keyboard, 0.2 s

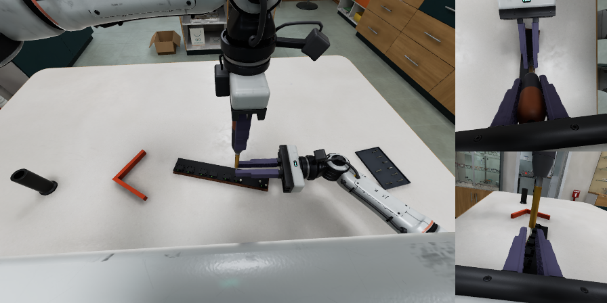R 34 442 237, -99 10 4, 4 0 100, 17. L 26 297 236, 0 100 0, 5 0 -100, 32. Base. Camera 521, 0 83 56, 100 0 0

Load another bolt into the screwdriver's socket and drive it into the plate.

R> d1 x4 L> x10
